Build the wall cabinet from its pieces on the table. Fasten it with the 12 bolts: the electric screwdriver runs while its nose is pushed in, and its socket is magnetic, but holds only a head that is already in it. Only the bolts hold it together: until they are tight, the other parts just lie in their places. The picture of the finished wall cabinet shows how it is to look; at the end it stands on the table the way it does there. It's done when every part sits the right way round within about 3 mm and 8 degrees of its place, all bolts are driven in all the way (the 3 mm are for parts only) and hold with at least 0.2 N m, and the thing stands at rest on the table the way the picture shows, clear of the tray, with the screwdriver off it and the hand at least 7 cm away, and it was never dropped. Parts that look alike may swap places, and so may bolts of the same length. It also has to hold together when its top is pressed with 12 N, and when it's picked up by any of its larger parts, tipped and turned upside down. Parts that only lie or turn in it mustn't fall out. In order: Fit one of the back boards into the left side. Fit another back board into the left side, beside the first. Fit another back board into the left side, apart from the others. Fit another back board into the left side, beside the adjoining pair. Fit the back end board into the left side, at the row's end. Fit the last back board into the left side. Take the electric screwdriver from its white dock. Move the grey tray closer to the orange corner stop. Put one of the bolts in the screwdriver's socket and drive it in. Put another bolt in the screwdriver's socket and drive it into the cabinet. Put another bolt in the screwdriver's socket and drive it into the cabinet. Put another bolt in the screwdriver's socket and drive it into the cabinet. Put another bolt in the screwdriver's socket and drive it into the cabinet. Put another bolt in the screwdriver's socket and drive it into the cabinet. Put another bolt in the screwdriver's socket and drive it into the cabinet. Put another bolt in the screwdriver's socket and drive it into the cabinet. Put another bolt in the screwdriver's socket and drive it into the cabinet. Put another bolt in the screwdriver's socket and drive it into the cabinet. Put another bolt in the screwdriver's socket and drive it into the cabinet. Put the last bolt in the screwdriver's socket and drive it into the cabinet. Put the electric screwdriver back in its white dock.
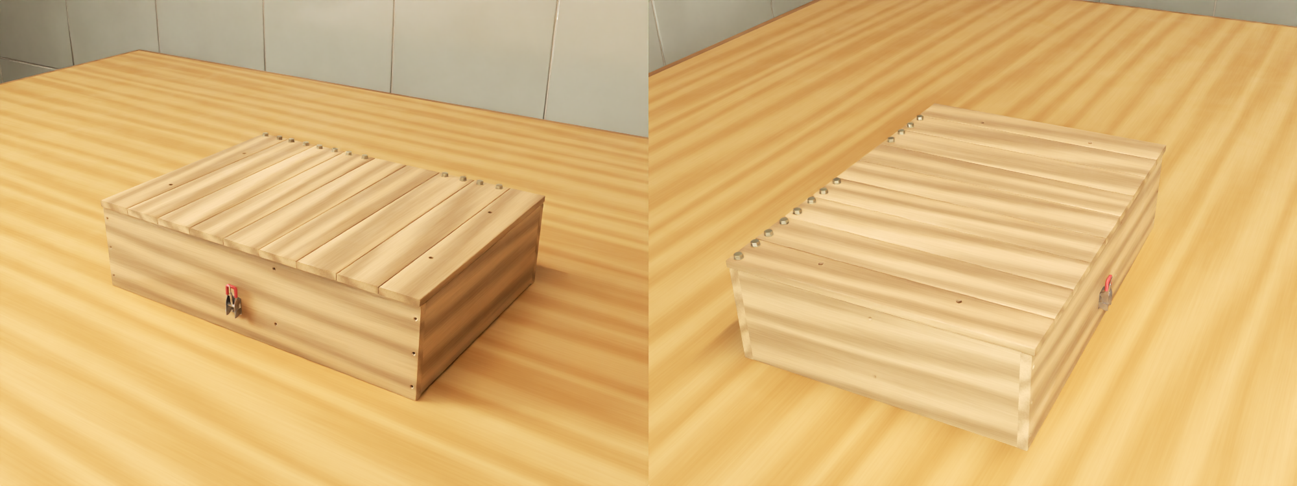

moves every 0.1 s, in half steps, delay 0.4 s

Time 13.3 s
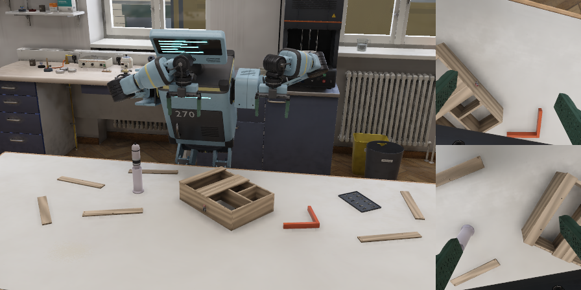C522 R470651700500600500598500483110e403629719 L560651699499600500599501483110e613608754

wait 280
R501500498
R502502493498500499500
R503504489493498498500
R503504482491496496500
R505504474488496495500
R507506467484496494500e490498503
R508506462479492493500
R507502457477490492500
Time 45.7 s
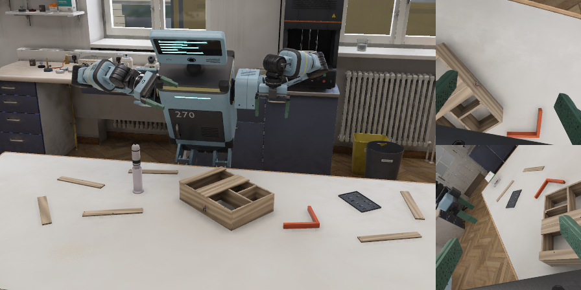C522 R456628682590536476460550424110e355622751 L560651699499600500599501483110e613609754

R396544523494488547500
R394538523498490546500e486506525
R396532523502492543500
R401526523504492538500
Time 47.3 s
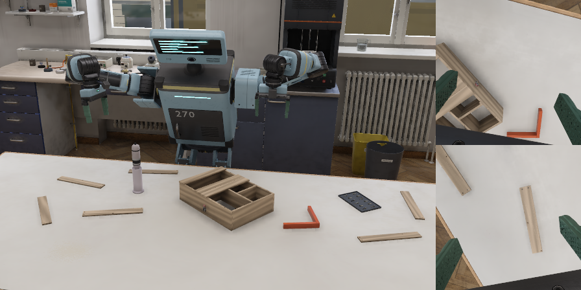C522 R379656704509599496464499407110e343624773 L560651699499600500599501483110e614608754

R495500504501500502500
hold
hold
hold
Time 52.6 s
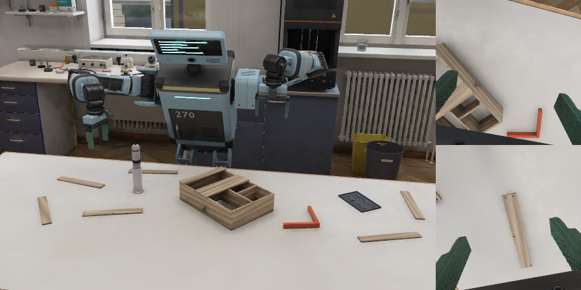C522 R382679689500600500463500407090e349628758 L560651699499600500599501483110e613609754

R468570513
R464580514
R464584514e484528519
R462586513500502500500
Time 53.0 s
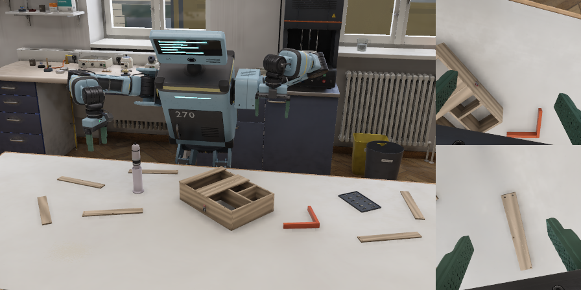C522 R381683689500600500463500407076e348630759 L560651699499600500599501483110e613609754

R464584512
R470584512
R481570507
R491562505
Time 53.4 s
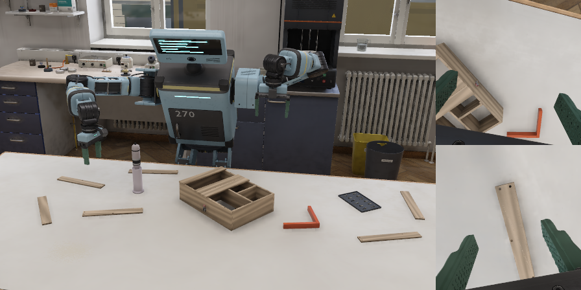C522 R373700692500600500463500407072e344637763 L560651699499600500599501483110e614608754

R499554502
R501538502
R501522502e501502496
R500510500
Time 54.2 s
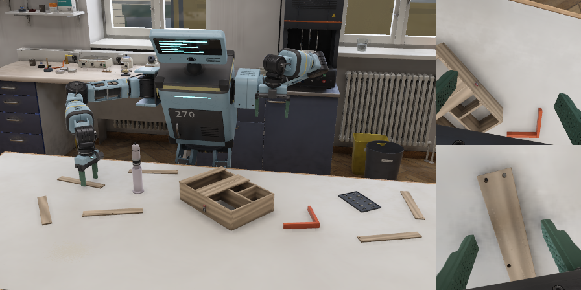C522 R367725695500600501462501408072e343646764 L560652699499600500599501483110e614608754

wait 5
R498500501500500500478
hold
R496502501500498500500
R496506499
R498508499
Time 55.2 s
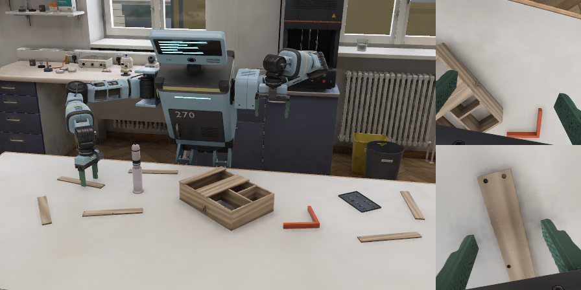C522 R367725695500600500462500408072e343646764 L560651699499600500599501483110e613609754

R499510498
R500512500
R500512500
R502510499
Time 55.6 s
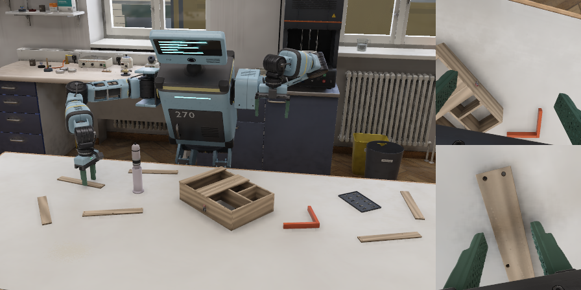C522 R367725695500600500463500407050e343646764 L560651699499600500599501483110e613609754

R500500500
hold
hold
hold
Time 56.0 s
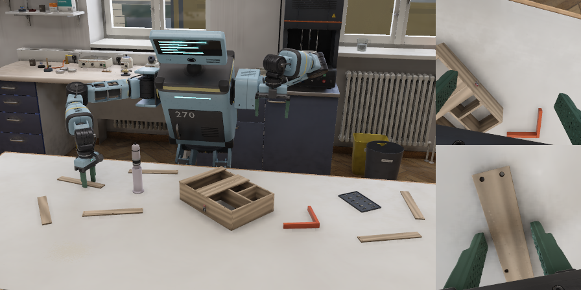C522 R367727695500600500463500407049e343647763 L560651699499600500599501483110e613609754

hold
hold
hold
hold
R500498500500500500460
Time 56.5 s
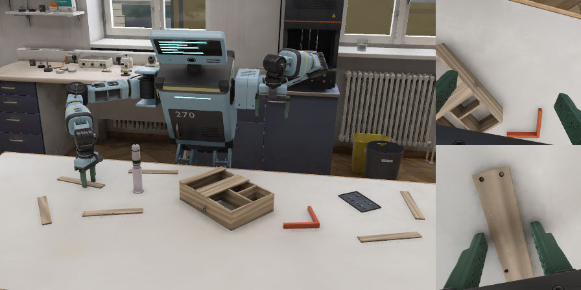C522 R367727695500600500463500407050e343647763 L560651699499600500599501483110e613609754

R500498500500500500460
R500500500500500500460
R500500500500500500465
hold
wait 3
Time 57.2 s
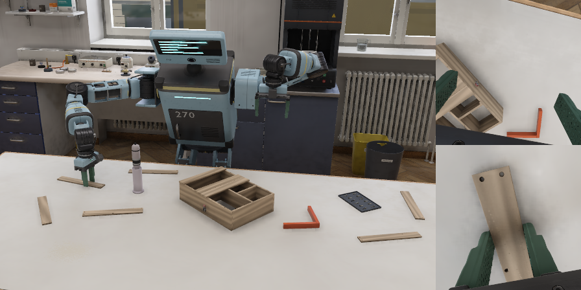C522 R367727695500600500463500407034e343647763 L560651699499600500599501483110e613609754

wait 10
L499500496498498501500
L500500492496498501500
L499502488492496502500
L499502482488492503500
L499500475487492504500e500498508
L498498471485490504500
L497498468481488505500e503498510
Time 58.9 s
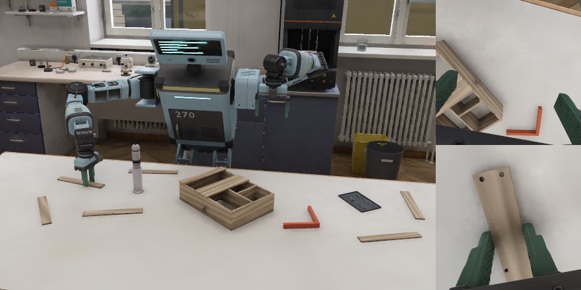C522 R367727695500600500463500407033e343647763 L560651698499600498599501484110e613609754

L498496461477488508500
L500494456474486509500e505502511
L499492452472486510500e504500513
L499486451470486512500e504500513
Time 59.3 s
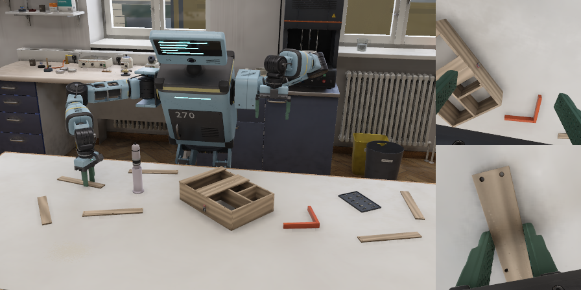C522 R367727695500600500463500407033e343647763 L560651693496599487600503491110e614609755

L500482446468486513500e506504513
L499476444464486514500e506504515
L499470444463488516500e507506517
L500464446462490519500e507506517
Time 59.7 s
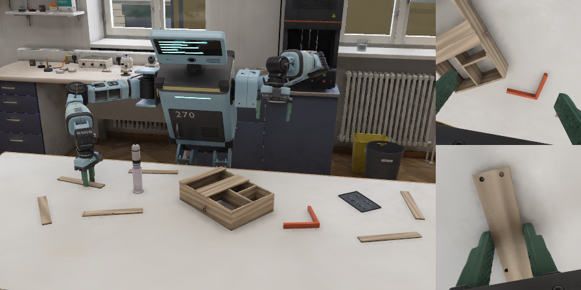C522 R367727695500600500463500407033e343647763 L559650683491594467600509500110e615609758

L498458449462492519500e507508517
L495452452460494521500e507508517
L492446455458496522500e507508519
L491440461457500524500e507508519
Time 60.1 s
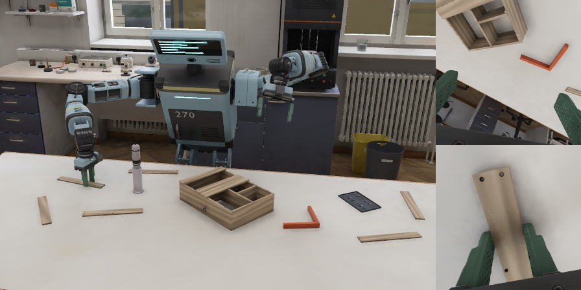C522 R367727695500600500463500407033e343647763 L559644671485581443597522506110e616610761

L490438470459504524500e510512520
L488434478456510522500e509514518
L487430485455516517500e511520518
L492424492448522508500e513528517
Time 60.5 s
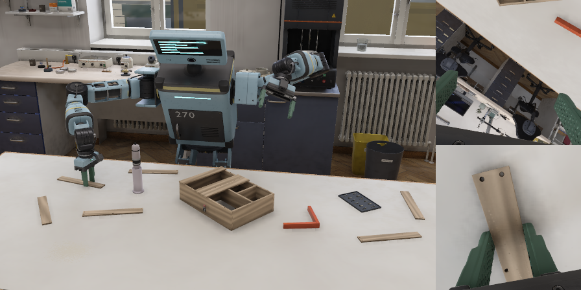C522 R367727695500600500463500407033e343647763 L558633661477557422592539501110e617611764

L494424502444524499500e514536515
L491426513442526493500e515542510
L484434525441530489500
L477446537440532487500
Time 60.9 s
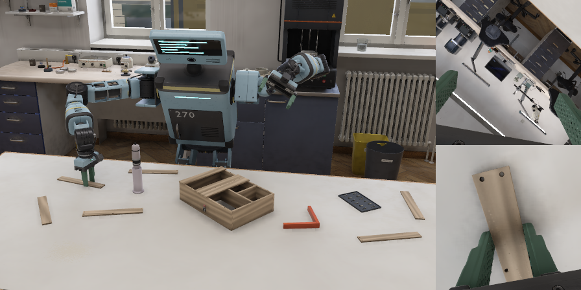C522 R367727695500600500463500407033e343647763 L556618656462525411585548478110e619614768

L472458549441534483500e515548496
L469470554437532474500
L467484555427528462500
L468500550422520457500e505556474
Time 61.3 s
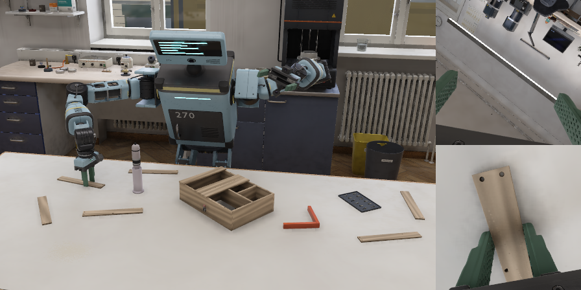C522 R367727695500600500463500407033e343647764 L553603661444489418578526443110e622621771

L465512547419518454500
L458526545418518452500e499546461
L454542542420518452500
L452554543421522454500
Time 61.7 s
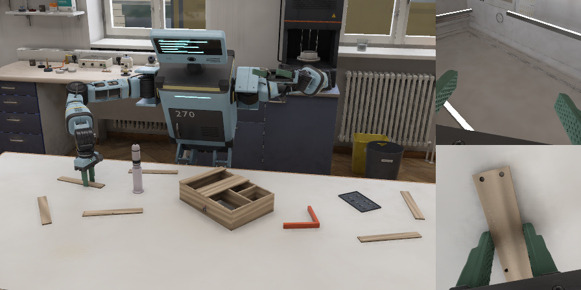C522 R367727695500600500463500407033e343646763 L547598672423469444564476427110e625631769

L452564538423524453500e491526453
L455574533426526452500e489518451
Re501500498 L460580528428526451500e487510452
L467586522430530451500e485504452
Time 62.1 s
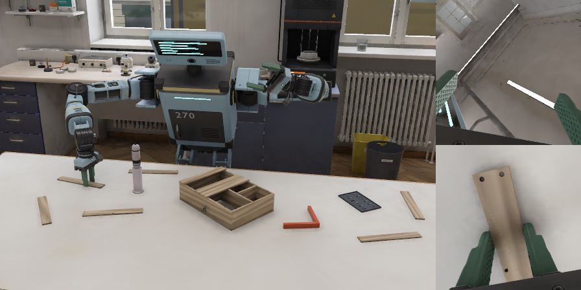C522 R367727695500600500463500407033e343647764 L538605682407474474536419454110e624641762

L476586517435532452500e482498451
Re498504499 L486588508439532451500e481492455
L496586501443534452500e481488455
R500500500 L506580498439538446500e479478454
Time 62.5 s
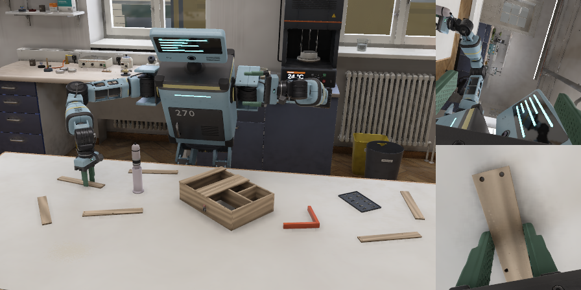C522 R367727694500600500463500407033e344646763 L529622689400502501498400504110e622645752

L514570490448536448500e479472462
Re498504501 L525566485457532452500e480474466
L534554480460532453500
L542544478464532452500e480472472
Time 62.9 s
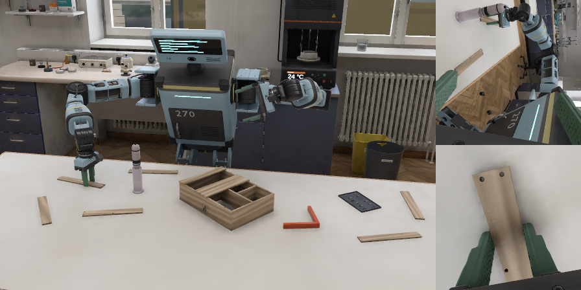C522 R367727695500600500462500407033e343647763 L526640690410541516472419551110e618645742

L541530474469530455500
L542526474474526458500e483466482
L545518475478522458500
L546506479481520460500e484470488
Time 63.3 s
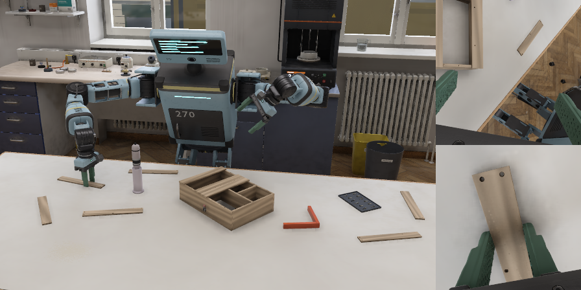C522 R367727695500600500463500407033e343647763 L532653687435574516465452581110e614640735

L544502479484518465500
L542498480487514468500e488476493
L536494482490512472500
L531492485493510475500
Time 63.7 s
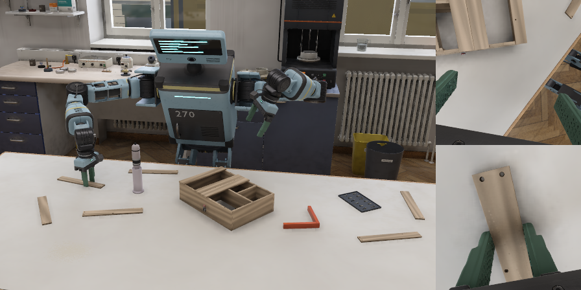C522 R367727695500600500462500407033e343647763 L542658681464593510471479593110e610633730

L528492488494508479500e493480496
L523492492495506483500
L515494494496504487500
L509498495498502492500
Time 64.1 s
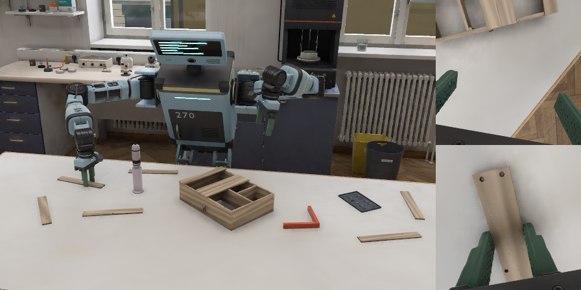C522 R367727695500600500462500407033e343648763 L550657677487599504478493597110e608628729

hold
L502498499
hold
hold
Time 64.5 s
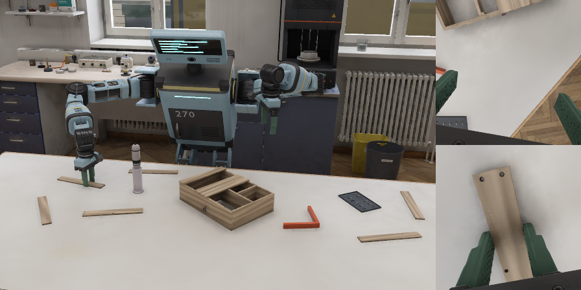C522 R367727695500600500463500407033e343647763 L554656675499600501482499598110e606625728

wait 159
R500494500 L496500501
R500484500 L488502501501500502500
R501466502499500498500 L471502502500498506474
R505446503499502496500 L457500504501498512500
R520438513500504492500 L447500504502498516500
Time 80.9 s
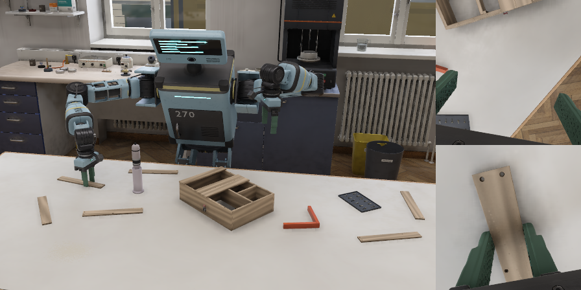C522 R367727694500600500463500407033e343647763 L555656675499600501482499598110e606625728

R541440528500506485500 L443502503505496519500e489496491
R559446542499508482500e484486540 L440502502506496521500
R573452552498508478500 L440498502504496524500
R584454556497508474500 L439498505503496526500
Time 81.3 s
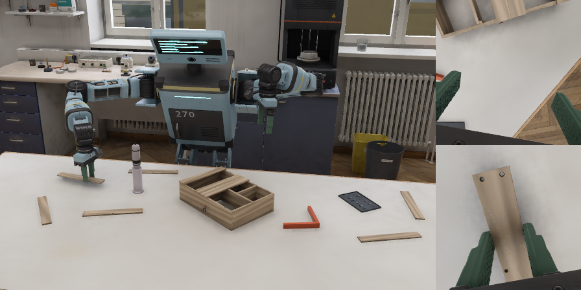C522 R367720695502600500462500407033e342645765 L549656676495600501482498598096e605624726

R588456556498508471500 L437500505505496526500
R590454548498508469500 L437498503506496528500
R591450535497508468500 L437498503507496531500
R595448521499506465500e500492506 L437498505507496533500
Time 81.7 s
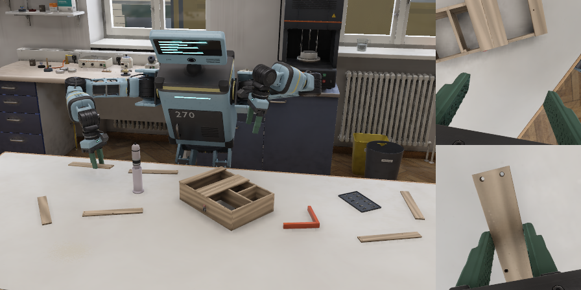C522 R379708703514599498457504410033e339642773 L536656676479598504480491597084e602624724

R604444507498506463500 L435496506507496533500
R607442495498506461500 L435496506508496535500
R603442490499506459500 L435498506509498539500
R600442487498506455500e507498473 L437494505509498541500
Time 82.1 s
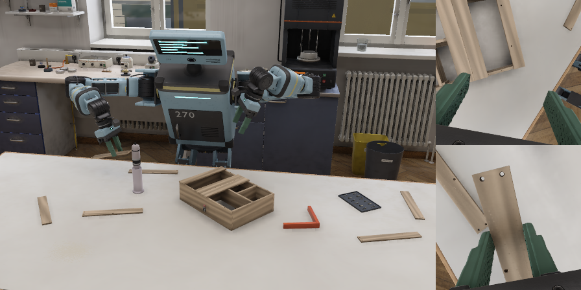C522 R398698713535594494454511412033e337642781 L522656677459591508479483596084e601627721

R601442482497508453500 L438494503509496541500
R598442471497506451500 L437494503510496543500e500530494
R591442454498504449500 L437490505510498545500
R583444440498504447500 L435490506511498547500
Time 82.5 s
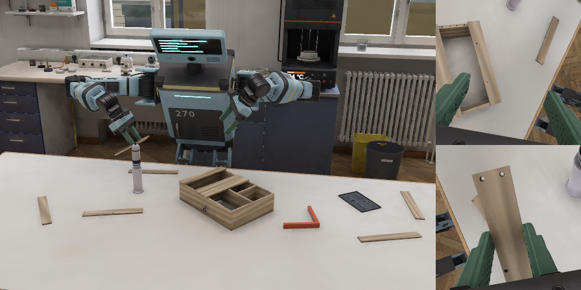C522 R421685713559580490455523414033e338641777 L508655679437577512483472594084e601631720

R578446431499506444500 L437490505511498549500
R574446430498504442500 L440488506511500549500
R568448431497504443500 L441490506512500551500
R557456443497504451500 L446492507510498545500
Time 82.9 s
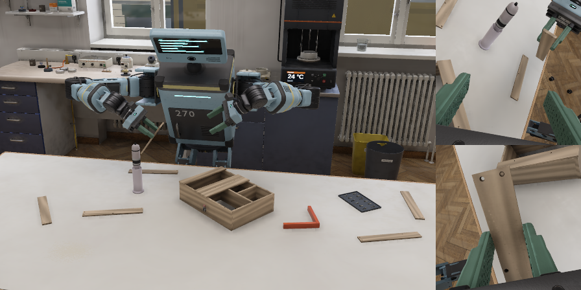C522 R441673707582555486462536415033e341642769 L495653680416552515492460591084e600637718

R541470460499502465500 L448492508507498533500
R523484477498502480500 L457492508504500522500e476530482
R507494490499502490500e508518492 L469496507
L482498503
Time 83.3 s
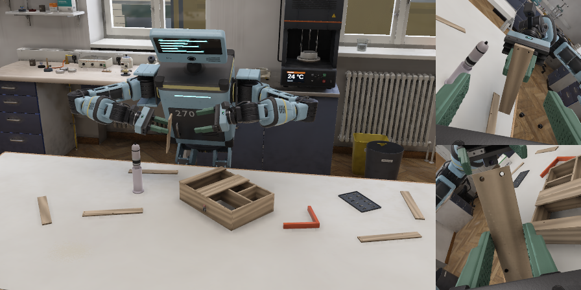C522 R457661693597518484477548415033e349655755 L481651681403518518507452587084e597650715

R500498500 L494496502
hold
hold
hold
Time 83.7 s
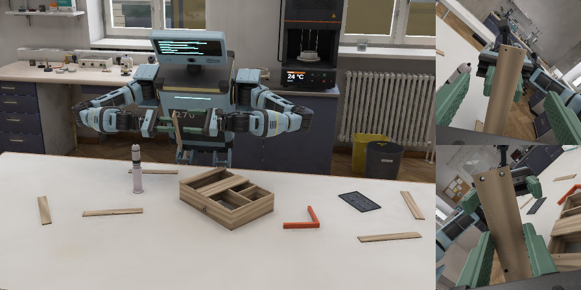C522 R463657687599500483485551415033e354665750 L472650682402500518515450585084e592658711

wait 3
L494500500500500500460
L482500501502500499460
L471500502502500499460
L469502500500500500460
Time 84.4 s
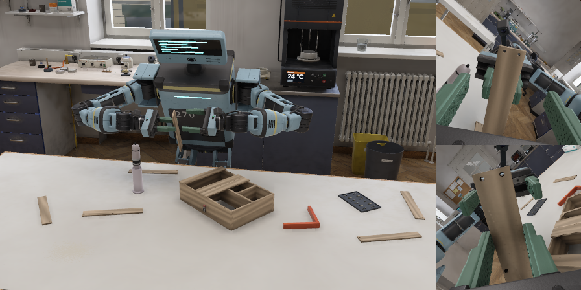C522 R463657687598500483485551415033e354665750 L471650682402500518515450585084e592658711

L473502501500500500471
hold
L496500501
hold
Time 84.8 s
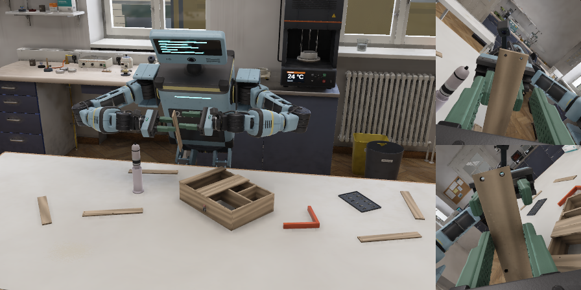C522 R463657687598500483485551415033e354665750 L467650682402500518515450585044e589658709

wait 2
L498500501
L496500501
L494500502
L494500502
L494500502
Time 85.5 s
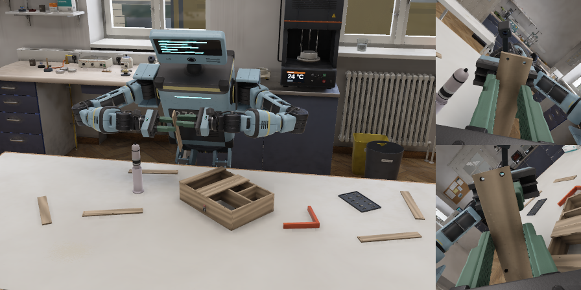C522 R463657687598500483485551415033e354665750 L464650683402500518515450585022e586658708

L494500502
L494500500
L500500500
hold
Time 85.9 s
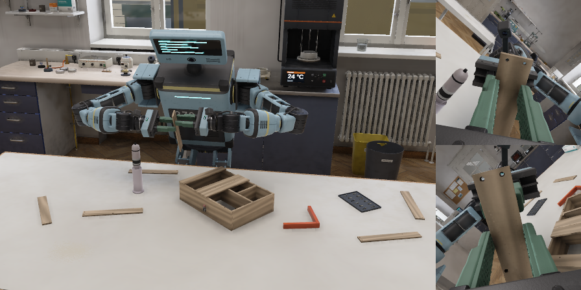C522 R463657687598500483485551415033e354665750 L463650683402500518515450585022e586658707

hold
hold
hold
hold
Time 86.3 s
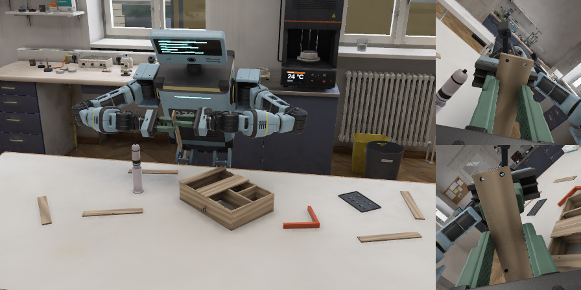C522 R463657687598500483485551415033e354665750 L462650683402500518515450585022e585658707

L500500500500500500524
hold
hold
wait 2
L498500501
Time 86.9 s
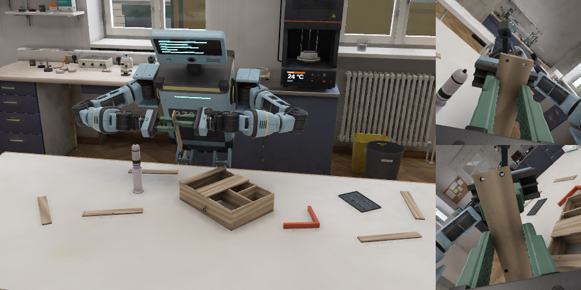C522 R463657687599500483485551415033e354665750 L463650683402500518515450585026e585658707

L496500501500500500484
L494500502
hold
hold
hold
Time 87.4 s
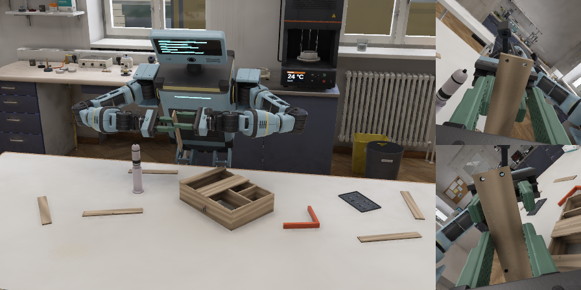C522 R463657687598500483485551415033e354665750 L462650683402500518515450585046e585658707

L500500500500500500495
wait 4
R500500500500500500523
hold
hold
